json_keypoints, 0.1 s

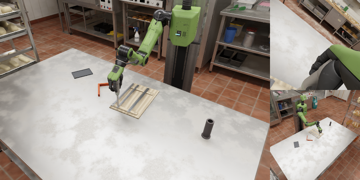R 679 -253 154, 3 -4 -100, 97 -23 3, 24, tips 15 19 124, 23 57 125, 6 58 125, -11 43 57. Base. Camera 1528 187 845, -75 -29 -59, -36 93 0
{"arm": {"points": [676.0, -248.7, 273.7, 657.9, -248.2, 153.1, 700.3, -258.0, 154.6], "thumb": [15.3, 18.8, 123.9], "index": [23.4, 57.2, 124.7], "middle": [6.1, 57.6, 124.7], "ring": [-10.9, 43.4, 56.8]}, "base": [0.0, 0.0, 0.000]}

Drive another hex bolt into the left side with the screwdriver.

{"arm": {"points": [676.7, -249.0, 265.1, 664.8, -249.9, 144.8, 692.9, -256.4, 145.5], "thumb": [14.3, 27.1, 122.4], "index": [22.9, 54.6, 124.0], "middle": [6.3, 55.0, 123.9], "ring": [-10.6, 42.6, 57.5]}}
